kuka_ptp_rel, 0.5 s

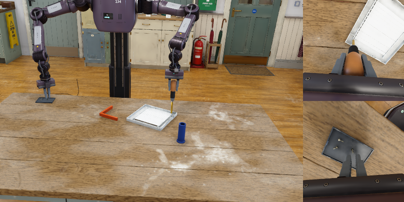R joints 31 72 -84 86 -37 -12 58, 295 -440 36, 0 0 -100, -62 78 0, 10. L joints 80 73 -110 95 -60 -6 -69, 406 414 188, 0 0 -100, 0 -100 0, 35. Torso joints 899. Base. Camera 2054 354 862, -91 -4 -42, -6 100 4

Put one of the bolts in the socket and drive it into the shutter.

R: PTP_REL {A1 -0.01, A2 0.04, A3 0.00, A4 0.05, A5 0.00, A6 -0.01, A7 0.01}
R: GRIP(9.8)
L: GRIP(24.8)
